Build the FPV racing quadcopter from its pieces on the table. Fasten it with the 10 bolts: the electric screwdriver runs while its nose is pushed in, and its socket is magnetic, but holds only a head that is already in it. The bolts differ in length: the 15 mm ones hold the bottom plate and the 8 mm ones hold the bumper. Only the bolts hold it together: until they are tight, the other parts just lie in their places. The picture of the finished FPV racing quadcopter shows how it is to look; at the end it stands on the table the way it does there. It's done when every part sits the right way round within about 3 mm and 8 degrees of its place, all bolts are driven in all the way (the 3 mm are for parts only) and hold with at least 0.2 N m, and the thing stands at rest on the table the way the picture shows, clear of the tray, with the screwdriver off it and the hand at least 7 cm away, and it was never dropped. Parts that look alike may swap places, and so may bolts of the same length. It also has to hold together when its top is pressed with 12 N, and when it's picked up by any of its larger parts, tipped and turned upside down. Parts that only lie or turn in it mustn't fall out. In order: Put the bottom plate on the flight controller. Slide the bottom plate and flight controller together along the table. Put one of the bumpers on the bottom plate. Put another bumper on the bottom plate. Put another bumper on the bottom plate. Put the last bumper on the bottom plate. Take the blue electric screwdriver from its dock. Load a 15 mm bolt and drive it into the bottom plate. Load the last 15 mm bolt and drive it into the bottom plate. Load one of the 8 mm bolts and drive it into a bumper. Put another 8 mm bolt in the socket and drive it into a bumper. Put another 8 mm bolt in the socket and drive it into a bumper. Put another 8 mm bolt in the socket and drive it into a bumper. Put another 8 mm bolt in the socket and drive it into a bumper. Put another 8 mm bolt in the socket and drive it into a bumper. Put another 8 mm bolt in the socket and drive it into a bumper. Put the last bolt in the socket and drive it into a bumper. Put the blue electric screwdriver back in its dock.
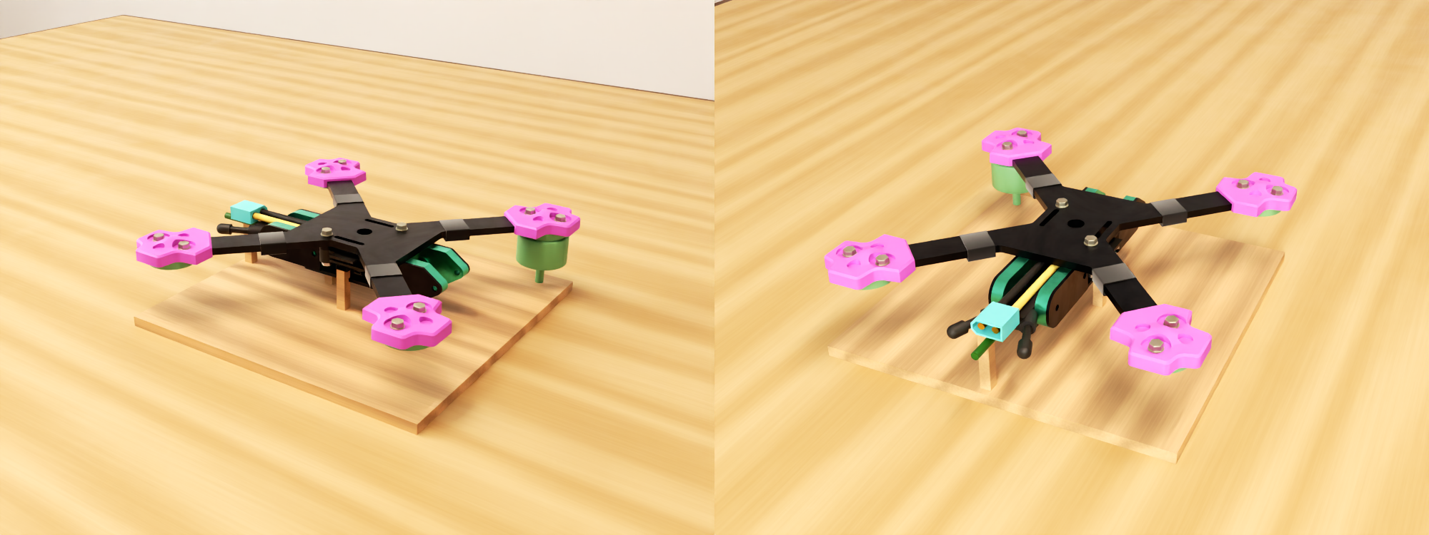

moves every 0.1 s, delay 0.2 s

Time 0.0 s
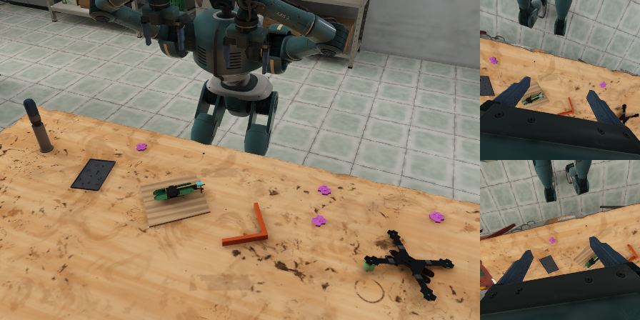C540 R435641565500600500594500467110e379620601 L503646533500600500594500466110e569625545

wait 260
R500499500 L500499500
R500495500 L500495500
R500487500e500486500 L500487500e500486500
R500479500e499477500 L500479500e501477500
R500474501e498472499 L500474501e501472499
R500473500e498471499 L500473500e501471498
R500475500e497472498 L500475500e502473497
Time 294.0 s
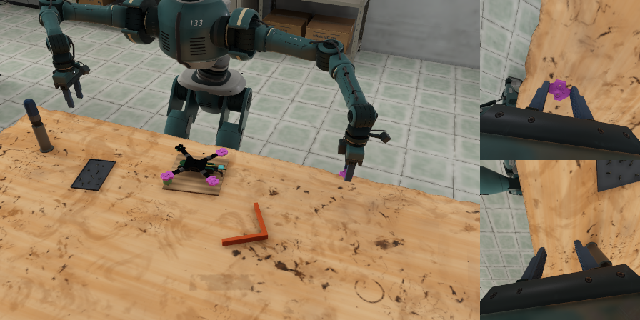C540 R347692564500600501484501401055e315633633 L578710485499600500482500402041e566644560

B499467500
B498469499
B498471499
B499473500
B499474500
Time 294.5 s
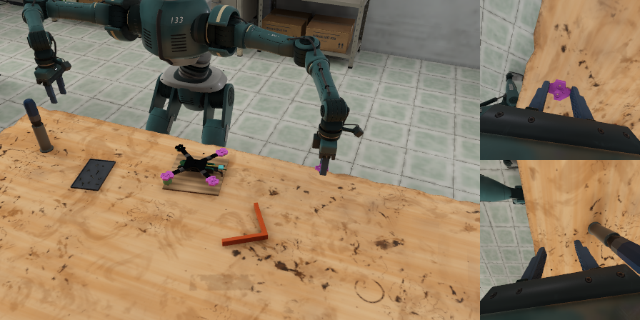C540 R329692571500600501484501401055e299633640 L561710492499600500482500402041e549644566

B499477500
B499480500
B499482500
B500485500
B500488500
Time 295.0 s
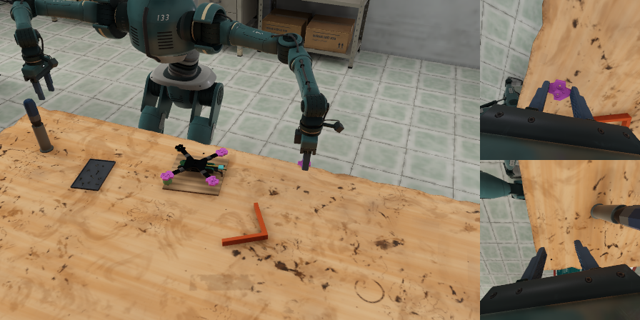C540 R318692575500600501484501401055e289633644 L550710497499600500482500402041e539644570

B500491500
B499493500
hold
hold
hold
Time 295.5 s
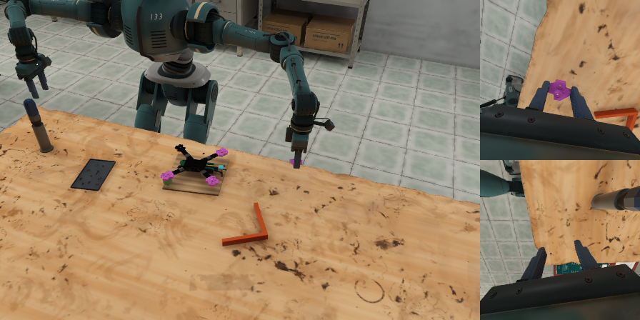C540 R312692578500600501484501401055e283633646 L544710499499600500482500402041e533644573

hold
hold
hold
hold
hold
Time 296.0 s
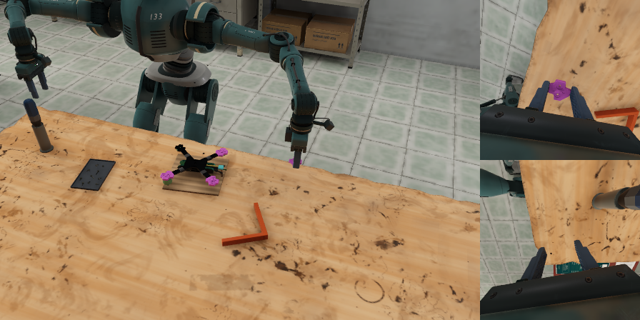C540 R312692578500600501484501401055e283633646 L544710499499600500482500402041e533644573

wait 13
L499500500500499500500
L492499503500496500500
L482498506500492500500
L469495509500486500500
L457494512500481500500
L453496514500479500500
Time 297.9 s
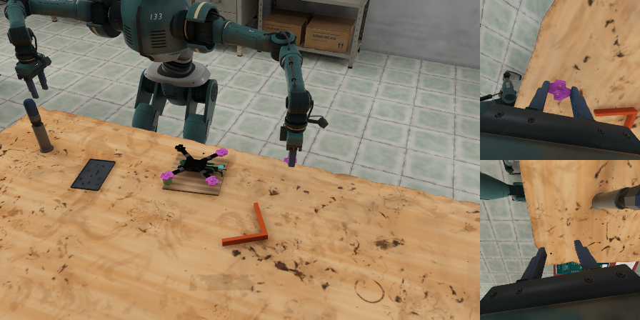C540 R312692578500600501484501401055e283633646 L536709501499600500495500400041e535644576

L452498515500478501500
L451499516501477501500
L451499516501477501500
L450500515501478501500
L450500514500478501500
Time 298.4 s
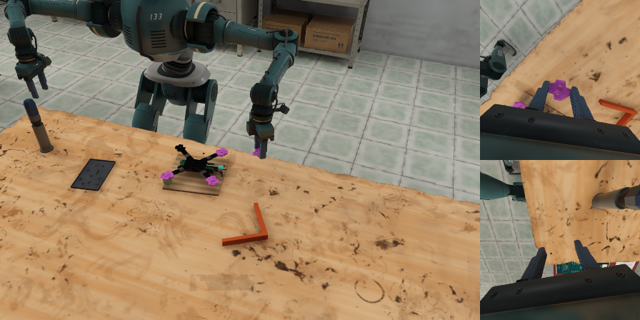C540 R312692578500600501484501401055e283633646 L512708509499600500532500405041e537644580

L450500514500477500500
L451500514501477500500
L450500514501478501500e489495481
L450499514500478501500
L450499515500477501500
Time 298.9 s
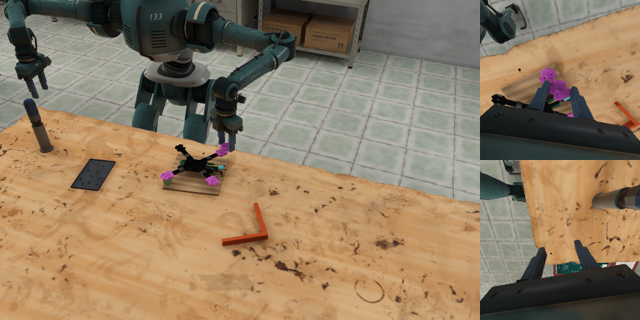C540 R312692578500600501484501401055e283633646 L485708516499600500568500427041e534644574

L452499515500478500500e482497477
Re500504501 L452499514500478500500
L452500513500478501500e474495473
Re500503500 L456501512501479501500
L461503511500482501500e474495478
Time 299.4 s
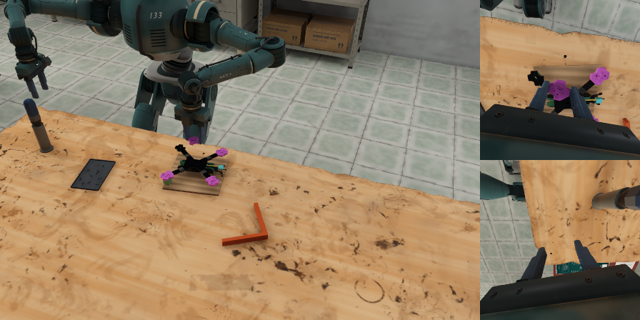C540 R312693578500600501484501401055e283632646 L457708524500600499592500462041e525643561

L478510508500489500500
L493509502
L500507500
hold
hold
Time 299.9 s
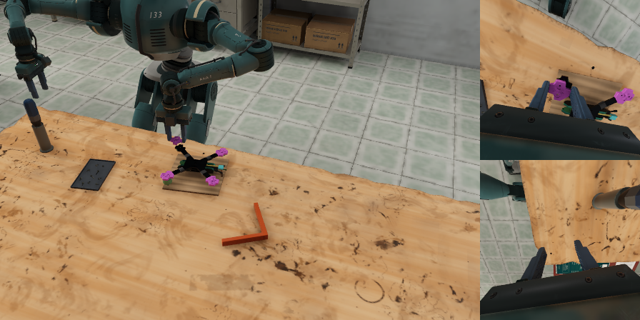C540 R313692578500600501484501401055e283632646 L444711528499600499598501482041e514642552

hold
L500500500
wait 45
L501501500497499498500
L502503500494499496500
L502505501491500493500
L503507502488500491500
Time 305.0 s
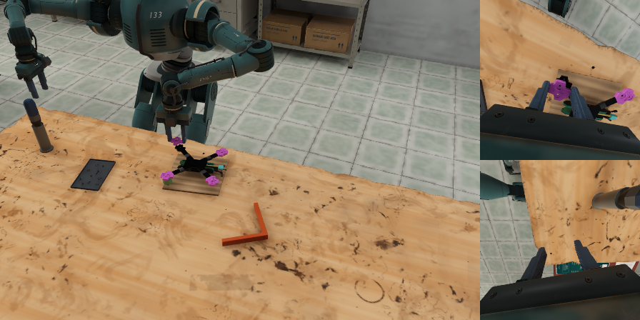C540 R312692578500600501484501401055e283632646 L444711528501600496599498483041e514642552

L502506502486500490500
L502506502487500491500
L501505501491500494500
L501505500495500497500
L500505500
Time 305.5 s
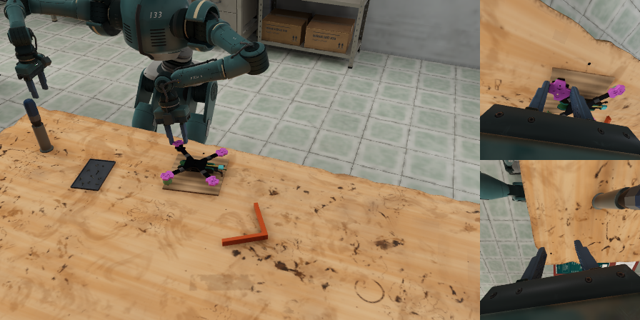C540 R312692578500600501484501401055e283632646 L446714529516596476597480485041e509643548

L499504500
L499502498
L500501497
L501500498
L503500498
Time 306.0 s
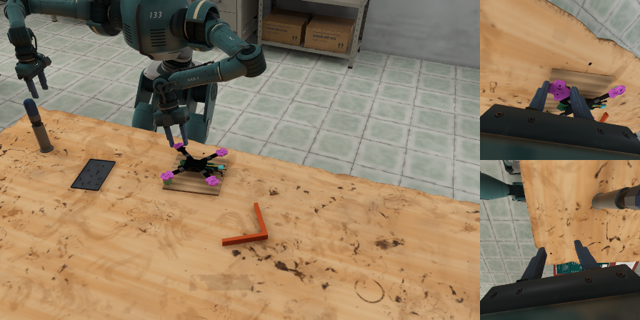C540 R312692578500600501484501401055e283632646 L446716528519594472596476486041e507644547

L503500498501500501500
L503501498502500502500
L502501498504500503500
L502502498507500505500
L501502498509500507500
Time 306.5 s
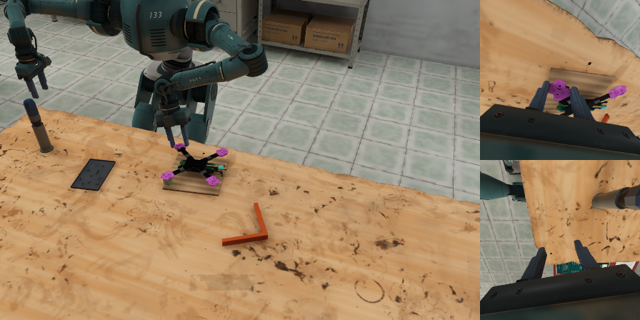C540 R312692578500600501484501401055e283632646 L447717528517595474597479486041e510644549

L501503499510500507500
L501503499511500507500
L501503499511500507500
L501502499507500506500
L500502499504500504500
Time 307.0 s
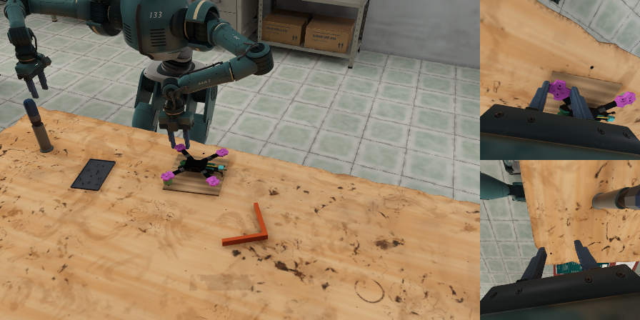C540 R312692578500600501484501401055e283632646 L447718528503600494598495483041e515645552

L500502499502500501500
hold
hold
hold
hold
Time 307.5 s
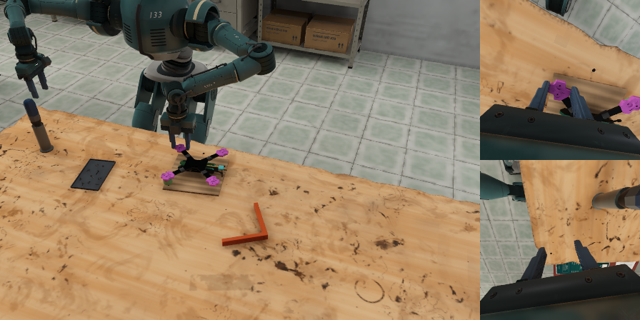C540 R312692578500600501484501401055e283632646 L447718528499600499599501483041e516645553

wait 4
L501501499500500500514
L501501499500500500513
L500501500
hold
L500499500
L500491500
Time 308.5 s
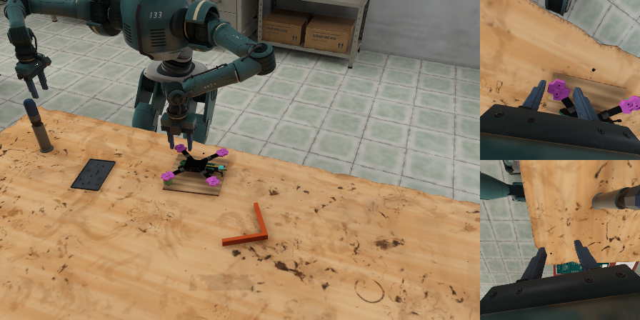C540 R312692578500600501484501401055e283632646 L447719527499600500599501483054e516645553

L500482500e502491501
L500479500
L500480500
L500487500
hold
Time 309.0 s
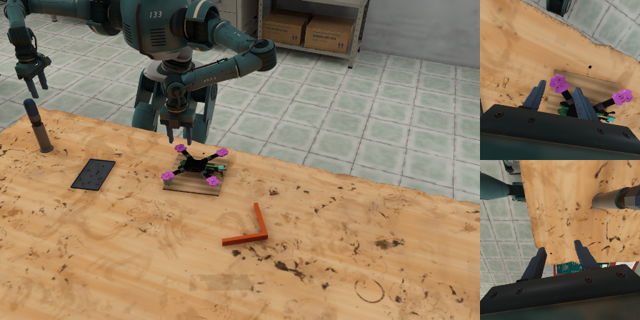C540 R312692578500600501484501401055e283632646 L447711527499600499599501483054e516643554

hold
L500500500
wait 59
R500499500 L498499500
R500494500 L491497501500502501500
R499489501 L482495503499504502504
R492488503 L469492506497507503500
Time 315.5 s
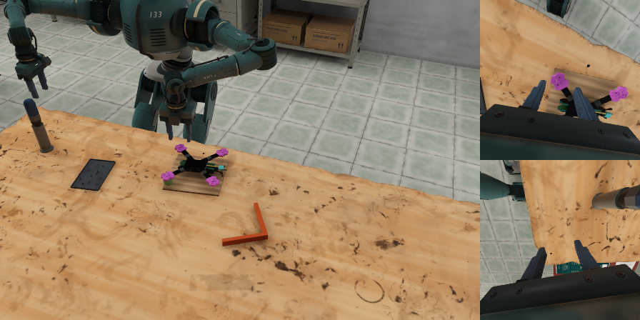C540 R312692578500600501484501401055e283632646 L447709527499600500599501483054e517642554

R484490506 L458489508496510504500e474494483
R472500510 L451486508497511504500
R462511513 L450484508497511504500
R457517515 L449485508496512504500
R457517516 L450485507496512505500e463493486
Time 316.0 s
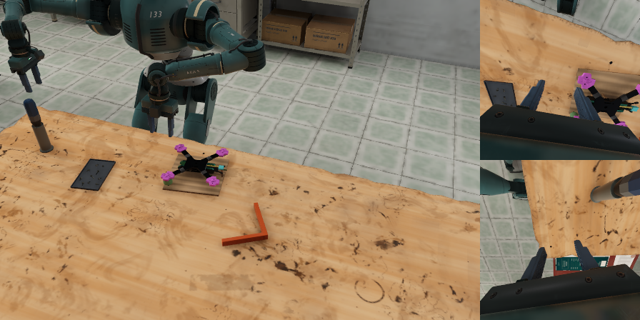C540 R303688581500600500484500401055e282634654 L425703531492600495594506466058e501639544

R458517517 L451486507496511505500
R459517516 L451486506496511505500
R468513512 L451486507496511505500
R479509508 L451487507496511504504e460493495
R490504503e500498502 L451487507496511504500
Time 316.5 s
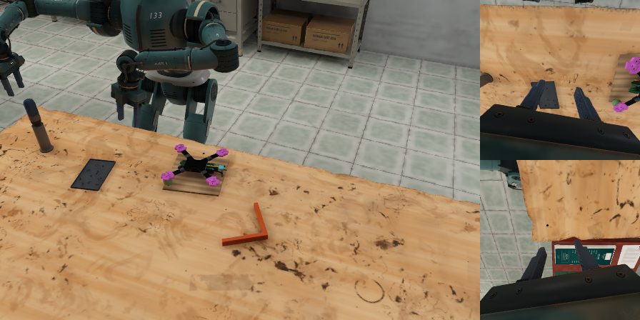C540 R280698590501600500484500401055e283640665 L397695535482598490584510446058e480636537

R497501501 L450486506495511504500
L451486506494511504500
L452487507494510503500
L451485507494510504500
L450485507494511504500
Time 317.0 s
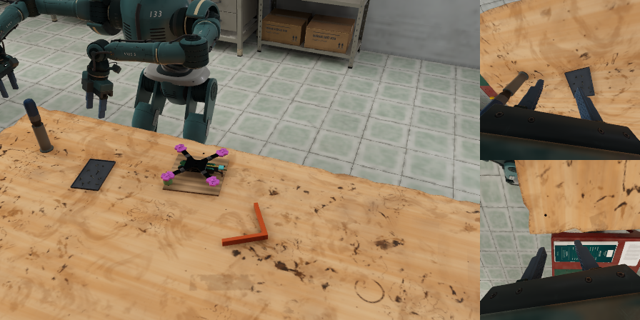C540 R276699591500600500484500401055e283640665 L370687538473595486570509429062e456632538

L450486506494511503500
L449485507494511504500
L451486508494510504500e462494518
L454488507494510504500
L465491505495508503500
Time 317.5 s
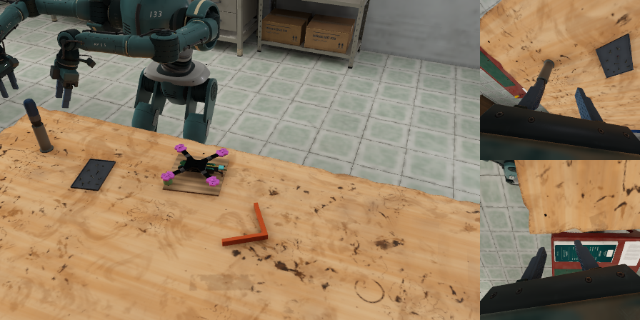C540 R276699591500600500484500401055e283640665 L342679542464592482553504415062e434630545

L477493503497505502500
L489496501498502501500
hold
hold
L500500500
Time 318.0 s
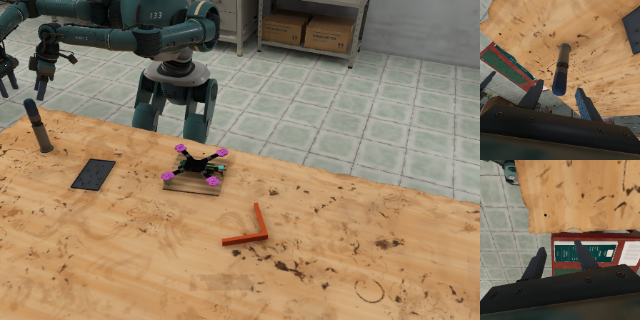C540 R276699591500600500484500401055e283641665 L328675544460589480544500410062e425630550

hold
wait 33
L500500499500501500500
L500500498500505501500
L500500496500511501500
L500500493500520500500
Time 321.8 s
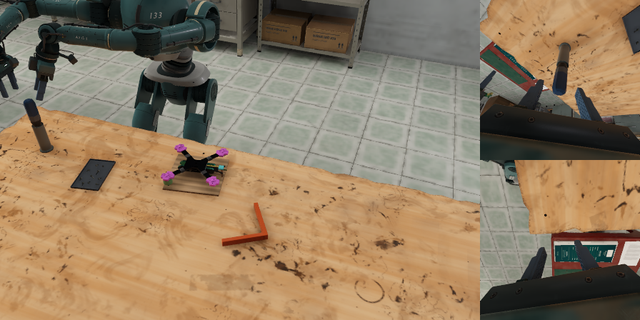C540 R276699591500600500484500401055e283641665 L328675544459589480543500410062e425630550

L499501491500526500500
L497505493500523500500
L495511495500516500500
L491518497500509500500e492510504
Re500496500 L489521499
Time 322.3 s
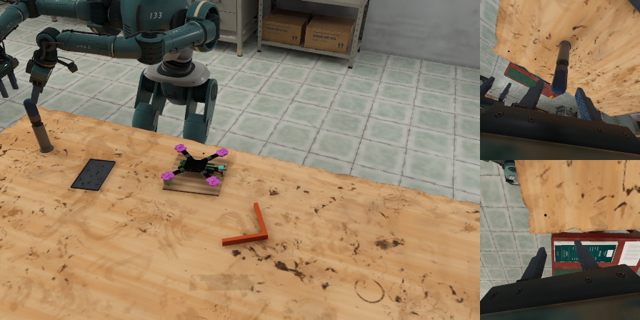C540 R276699591500600500484500401055e283641665 L327676541454589496509500400062e427635548

L488523500
L488525500500500500500
L488522500
L489522500
L491517500
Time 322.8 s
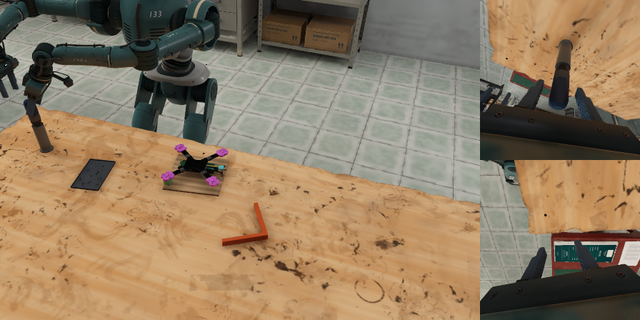C540 R276699591500600500484500401055e283640665 L320689540454589500501501400062e419644553

L494511500500500500460
L498506500500500500460
L499502500499500500460
L500500500499500500460
L500499500500500500461
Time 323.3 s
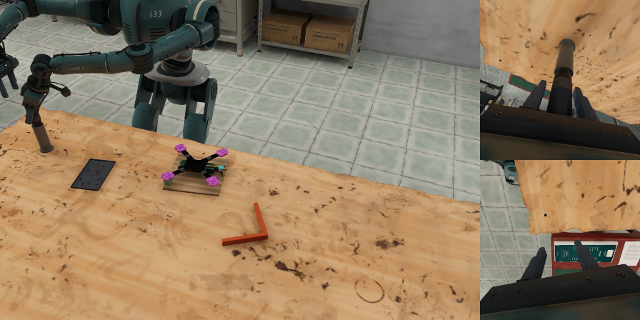C540 R276699591500600500484500401055e283640665 L317696540454589500501501400043e416647556

hold
hold
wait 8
L500495501
L501488501e502490498
L500475500
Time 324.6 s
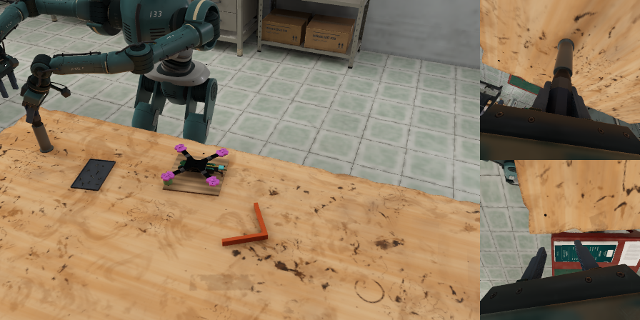C540 R276699591500600500484500401055e283640665 L317695540454589500501500400035e416647556

L500464498
L499458499
L500458500
L500460501
L501462502
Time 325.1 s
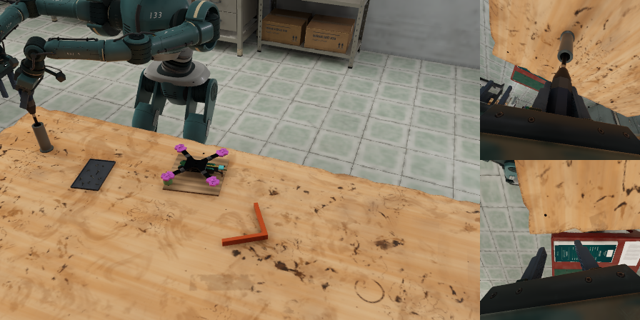C540 R276699591500600500484500401055e283640665 L317677540454589500501501400035e415636557

L501469501
L500477500
L500488500
L500495500
L500498500
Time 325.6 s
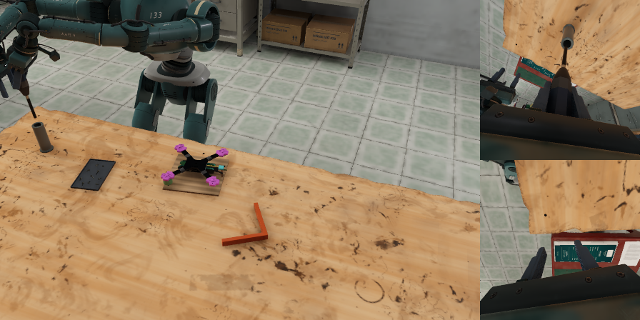C540 R276699591500600500484500401055e283640665 L317663541454589500501501400035e413629560

hold
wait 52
R500499500
R500489500
R499475500
R499467501
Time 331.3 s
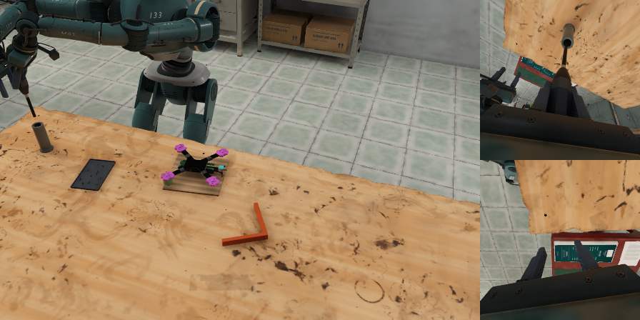C540 R276697591500600500484500401055e283640665 L317662540454589500501500400035e413629560

R500467501
R500478500
R500491500
hold
hold
